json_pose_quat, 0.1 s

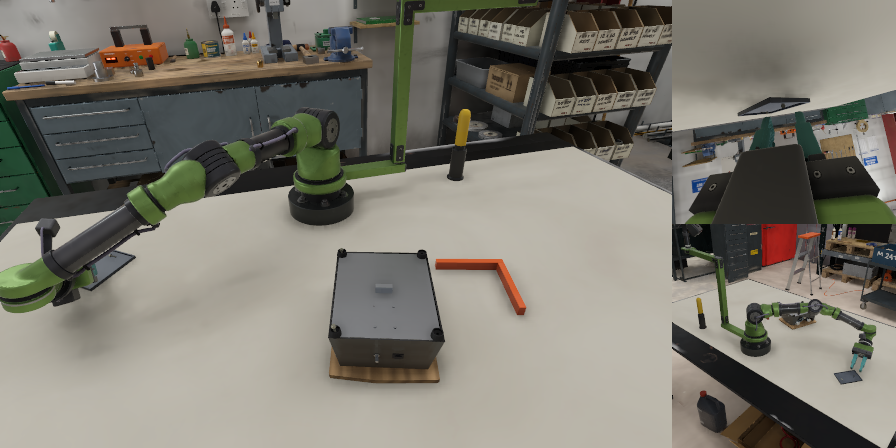R 166 -522 38, -83 -15 -54, 18 -98 0, 32. Camera 825 -128 505, -82 16 -56, 22 97 -4
{"arm": {"position": [0.166, -0.522, 0.038], "rotation": [0.044, 0.873, 0.081, -0.479], "gripper": 0.032}}

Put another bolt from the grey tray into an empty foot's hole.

{"arm": {"position": [0.156, -0.524, 0.035], "gripper": 0.017}}
